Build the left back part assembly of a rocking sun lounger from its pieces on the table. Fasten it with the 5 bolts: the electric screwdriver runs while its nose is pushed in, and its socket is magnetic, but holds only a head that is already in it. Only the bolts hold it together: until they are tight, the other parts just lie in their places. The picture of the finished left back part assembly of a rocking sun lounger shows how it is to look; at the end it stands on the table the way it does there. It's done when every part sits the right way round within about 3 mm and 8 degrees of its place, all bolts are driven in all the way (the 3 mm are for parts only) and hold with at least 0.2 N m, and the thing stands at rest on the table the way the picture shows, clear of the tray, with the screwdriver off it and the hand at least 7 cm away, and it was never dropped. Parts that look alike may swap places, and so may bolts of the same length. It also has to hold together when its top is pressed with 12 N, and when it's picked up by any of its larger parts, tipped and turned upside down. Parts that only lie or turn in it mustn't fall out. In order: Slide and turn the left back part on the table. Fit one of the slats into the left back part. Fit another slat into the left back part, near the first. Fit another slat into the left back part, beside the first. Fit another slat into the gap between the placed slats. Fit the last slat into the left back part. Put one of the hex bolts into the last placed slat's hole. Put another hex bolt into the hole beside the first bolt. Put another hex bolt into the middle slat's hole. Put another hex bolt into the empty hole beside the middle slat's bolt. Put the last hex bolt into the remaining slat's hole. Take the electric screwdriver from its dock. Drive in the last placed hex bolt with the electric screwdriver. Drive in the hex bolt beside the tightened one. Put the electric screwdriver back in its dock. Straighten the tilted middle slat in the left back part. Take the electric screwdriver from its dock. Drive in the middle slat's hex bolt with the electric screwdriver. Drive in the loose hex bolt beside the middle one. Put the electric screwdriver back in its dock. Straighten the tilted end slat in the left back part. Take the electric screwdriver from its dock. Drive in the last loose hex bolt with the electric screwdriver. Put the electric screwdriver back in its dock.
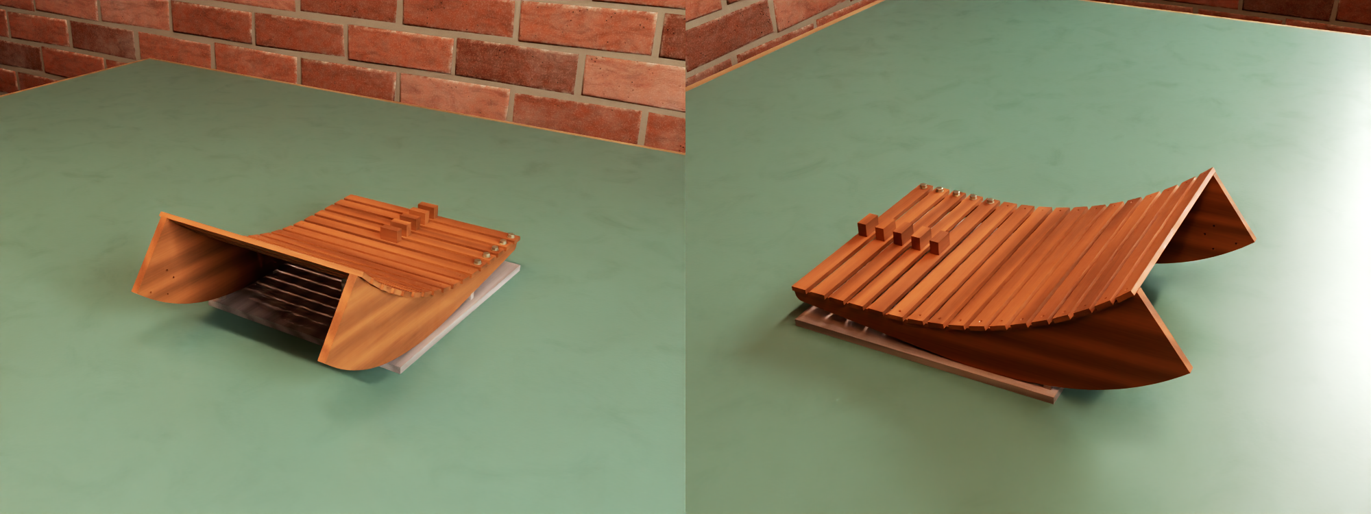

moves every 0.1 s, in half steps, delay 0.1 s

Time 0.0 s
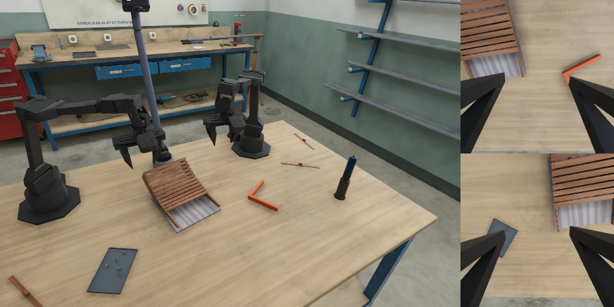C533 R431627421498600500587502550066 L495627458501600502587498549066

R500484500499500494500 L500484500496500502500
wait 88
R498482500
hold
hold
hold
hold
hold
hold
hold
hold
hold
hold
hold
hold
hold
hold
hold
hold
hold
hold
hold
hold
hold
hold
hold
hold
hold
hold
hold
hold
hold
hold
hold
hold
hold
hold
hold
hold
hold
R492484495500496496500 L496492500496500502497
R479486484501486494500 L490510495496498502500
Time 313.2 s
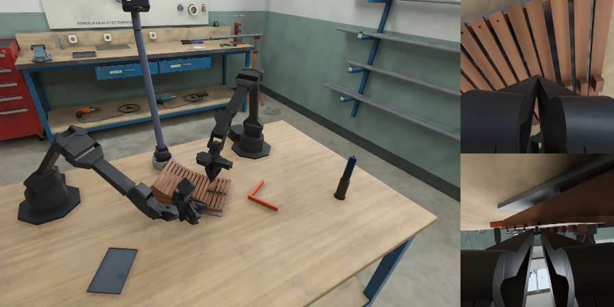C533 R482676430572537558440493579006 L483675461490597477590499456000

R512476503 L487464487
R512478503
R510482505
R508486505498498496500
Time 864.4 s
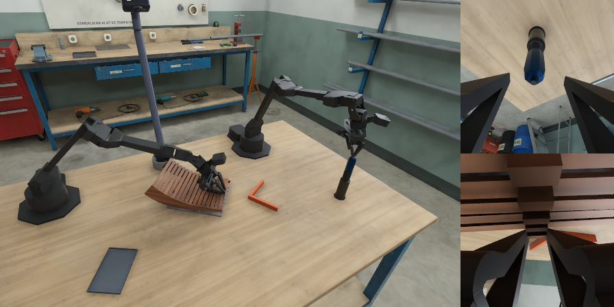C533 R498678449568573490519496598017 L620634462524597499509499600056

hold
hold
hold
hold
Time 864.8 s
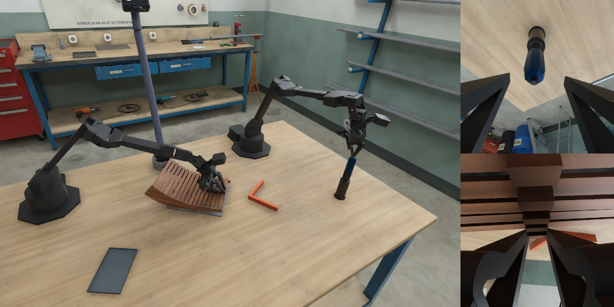C533 R498678449568573490519496598017 L620634462524597499509499600056

hold
hold
hold
hold
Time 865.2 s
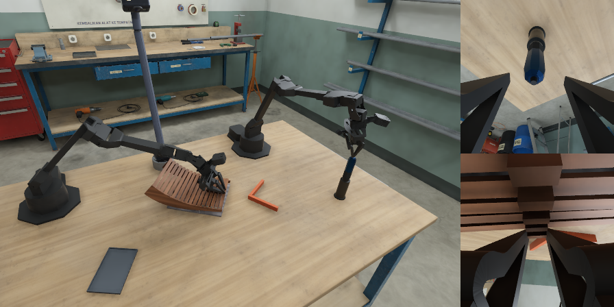C533 R498678449568573490519496598017 L620634462524597499509499600056

hold
hold
hold
hold
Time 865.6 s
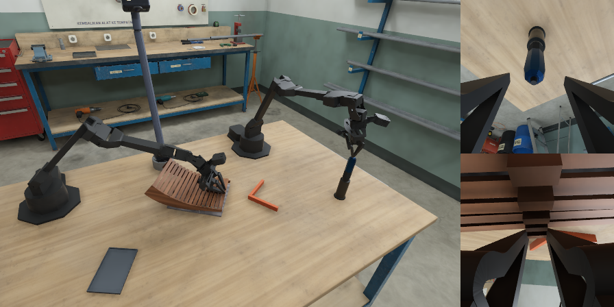C533 R498678449568573490519496598017 L620634462524597499509499600056

hold
hold
hold
hold
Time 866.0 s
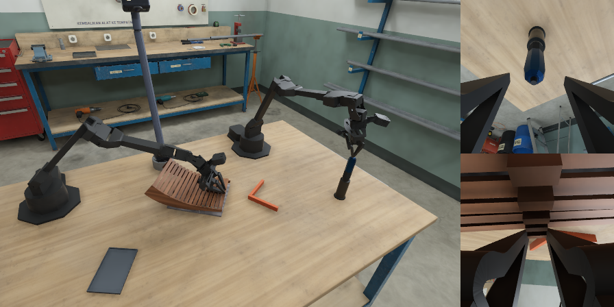C533 R498678449568573490519496598017 L620634462524597499509499600056

hold
hold
R510460503
R512466505
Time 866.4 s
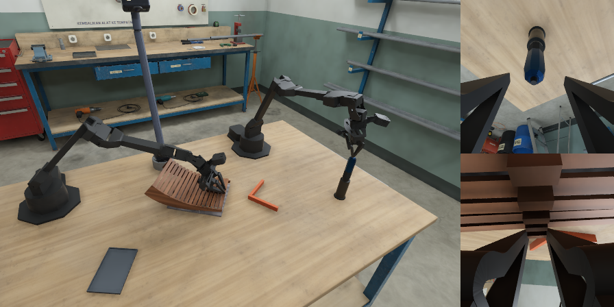C533 R498678449568573490519496598017 L620634462524597499509499600056

R511474507501500494500
hold
R513474509
hold
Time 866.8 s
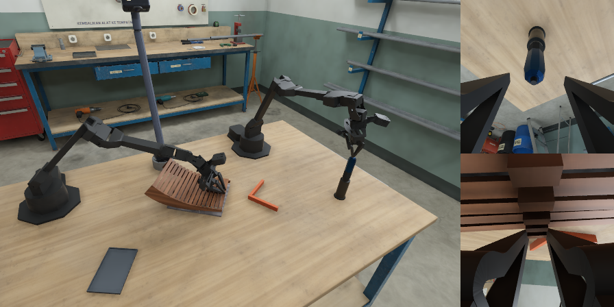C533 R498678449568573490519496598017 L620634462524597499509499600056

hold
R511472509501500492500
hold
hold
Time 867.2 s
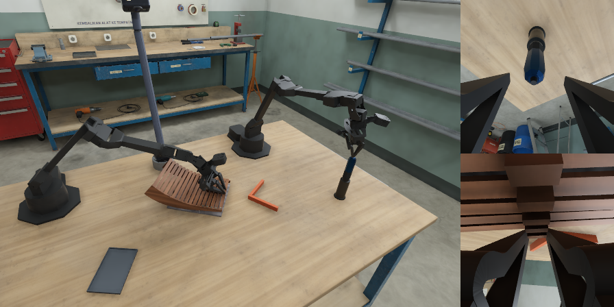C533 R499678449568573489520496598017 L620634462524597499509499600056

R511472509501500494500
hold
hold
hold
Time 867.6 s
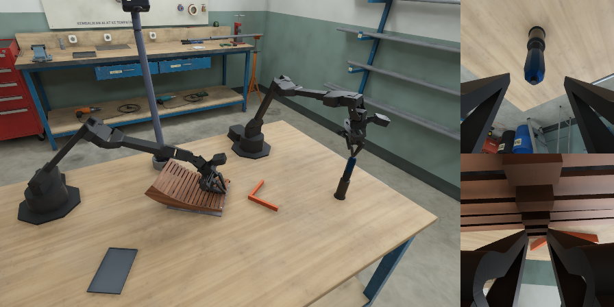C533 R499678449568573489520496598017 L620634462524597499509499600056

hold
R511470509501502492500
hold
hold
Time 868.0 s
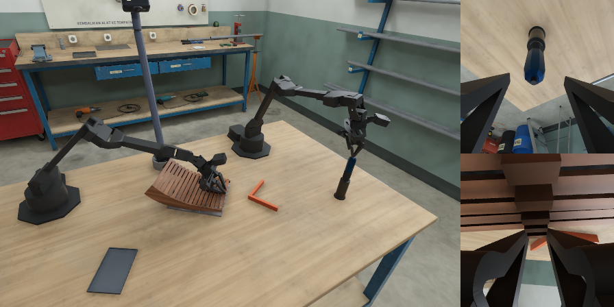C533 R499678449568573489521496598017 L620634462524597499509499600056

R511470509501500494500
hold
hold
hold
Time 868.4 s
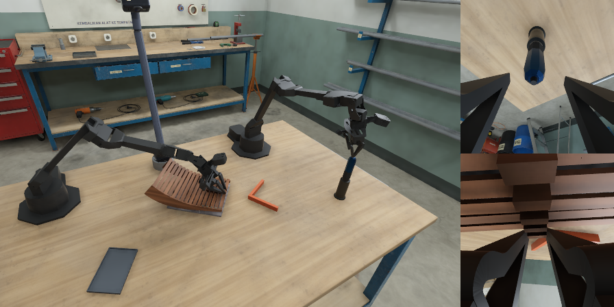C533 R499678449568573488522496598017 L620634462524597499509499600056

hold
hold
hold
hold
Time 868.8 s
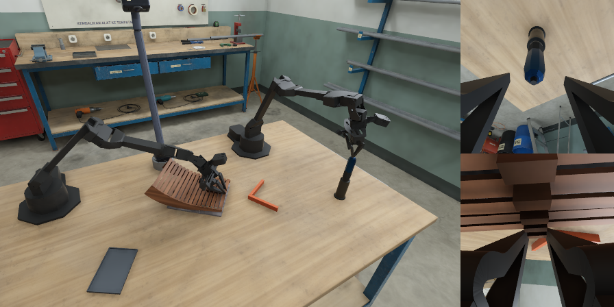C533 R499678449568573488522496598017 L620634462524597499509499600056

hold
hold
hold
hold
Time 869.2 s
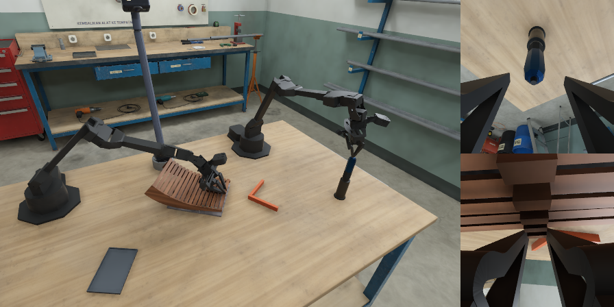C533 R499678449568573488522496598017 L620634462524597499509499600056

hold
hold
hold
hold
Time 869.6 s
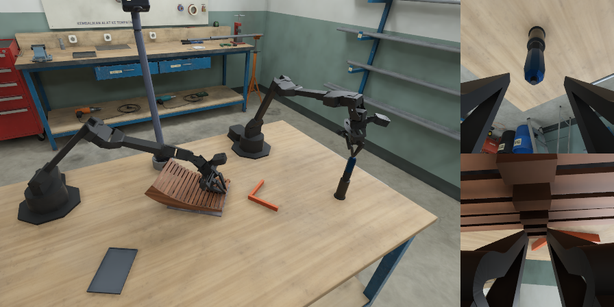C533 R499678449568573488522496598017 L620634462524597499509499600056

hold
hold
hold
hold
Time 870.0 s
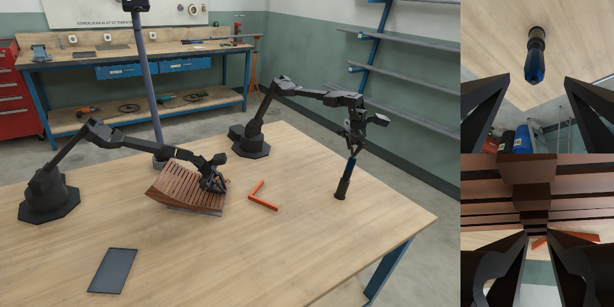C533 R499678449568573488522496598017 L620634462524597499509499600056

hold
hold
hold
hold
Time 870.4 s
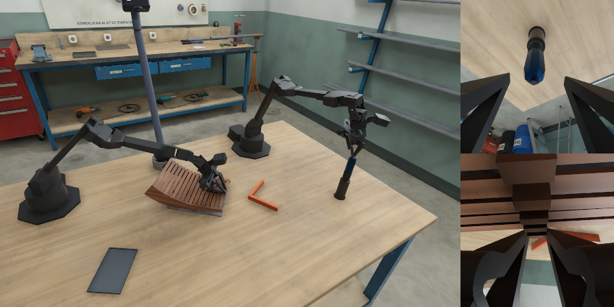C533 R499678449568573488522496598017 L620634462524597499509499600056

hold
hold
hold
hold
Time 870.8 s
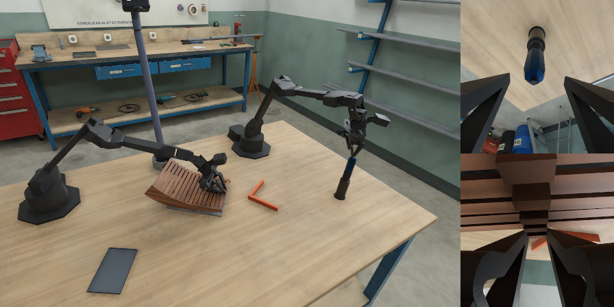C533 R499678449568573488522496598017 L620634462524597499509499600056

hold
hold
hold
hold
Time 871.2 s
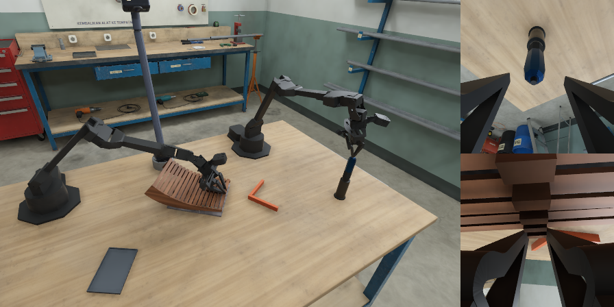C533 R499678449568573488522496598017 L620634462524597499509499600056

hold
hold
hold
hold
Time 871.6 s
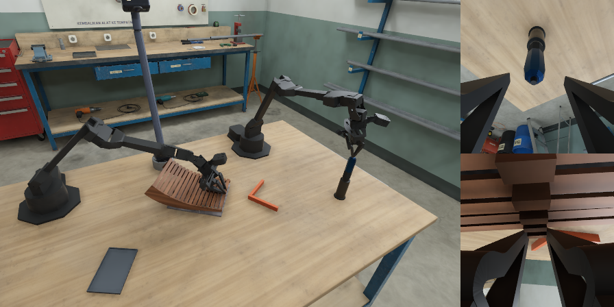C533 R499678449568573488522496598017 L620634462524597499509499600056

hold
hold
hold
hold
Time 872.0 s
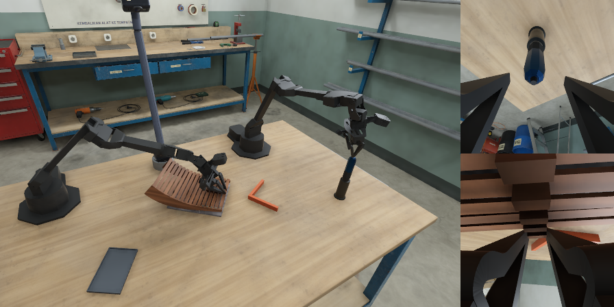C533 R499678449568573488522496598017 L620634462524597499509499600056

hold
hold
hold
hold
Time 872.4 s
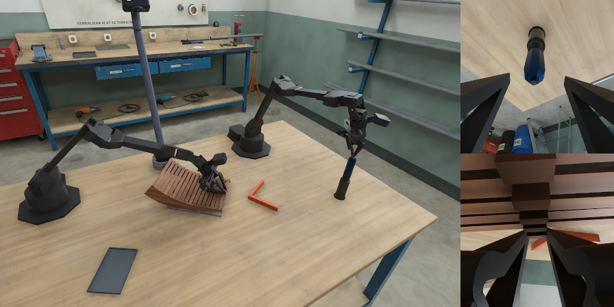C533 R499678449568573488522496598017 L620634462524597499509499600056

hold
hold
hold
hold
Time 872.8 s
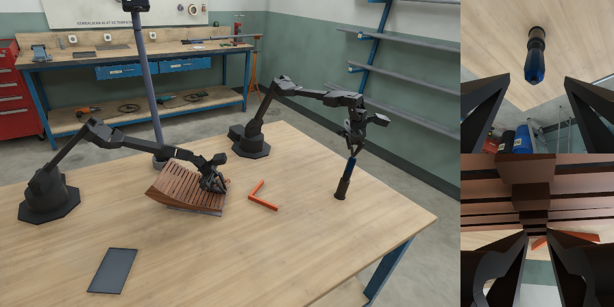C533 R499678449568573488522496598017 L620634462524597499509499600056

hold
hold
hold
hold
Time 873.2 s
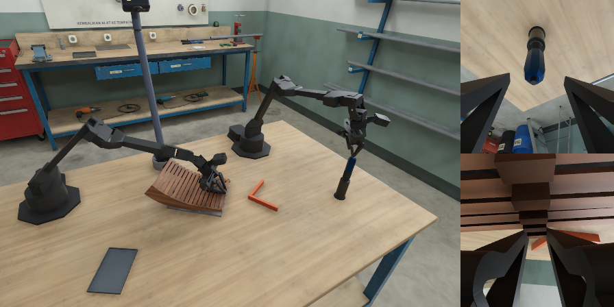C533 R499678449568573488522496598017 L620634462524597499509499600056

hold
hold
hold
hold
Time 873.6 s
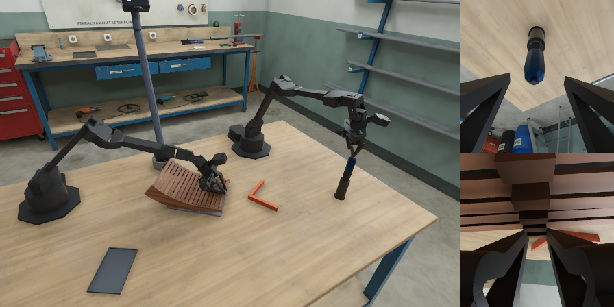C533 R499678449568573488522496598017 L620634462524597499509499600056

hold
hold
hold
hold
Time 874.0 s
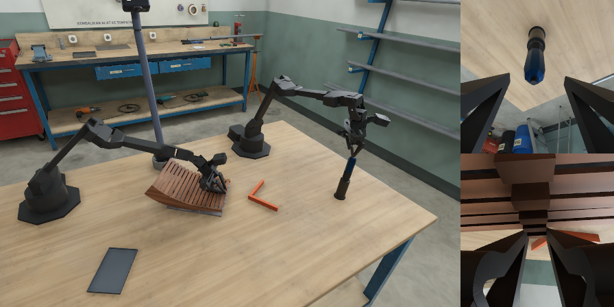C533 R499678449568573488522496598017 L620634462524597499509499600056

hold
hold
hold
hold
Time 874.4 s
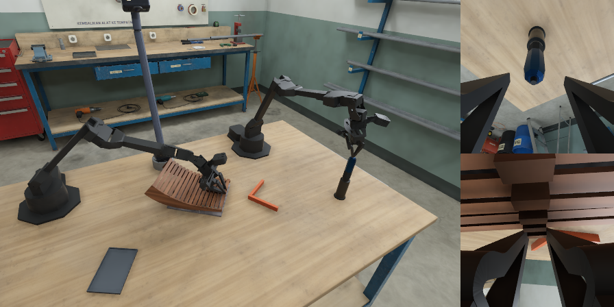C533 R499678449568573488522496598017 L620634462524597499509499600056

hold
hold
hold
hold
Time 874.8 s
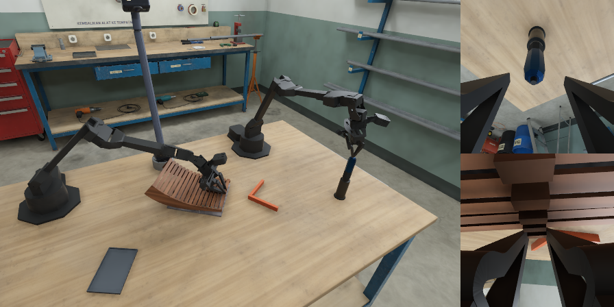C533 R499678449568573488522496598017 L620634462524597499509499600056

hold
hold
hold
hold
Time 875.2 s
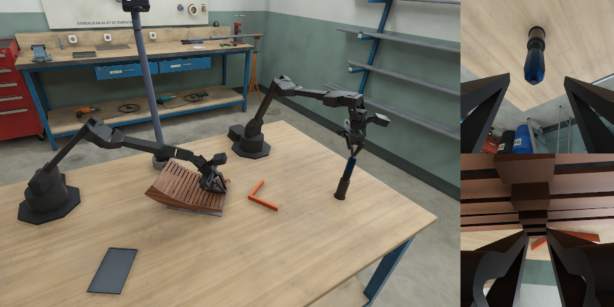C533 R499678449568573488522496598017 L620634462524597499509499600056

hold
hold
hold
hold
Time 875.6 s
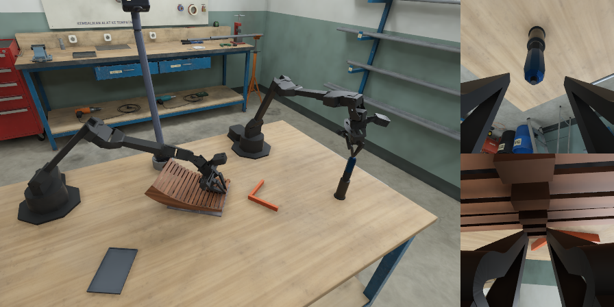C533 R499678449568573488522496598017 L620634462524597499509499600056

hold
hold
hold
hold
